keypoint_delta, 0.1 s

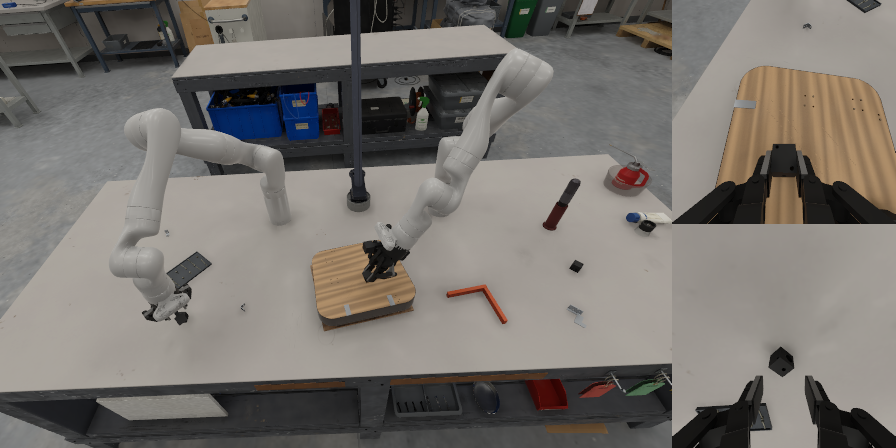R -528 848 508, -19 97 18, -70 0 -71, 45. L 69 796 588, -53 84 -11, -27 -4 96, 23. Camera 929, -3 71 71, 100 5 0

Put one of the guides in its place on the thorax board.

R500500500 L465513509473477485466475501
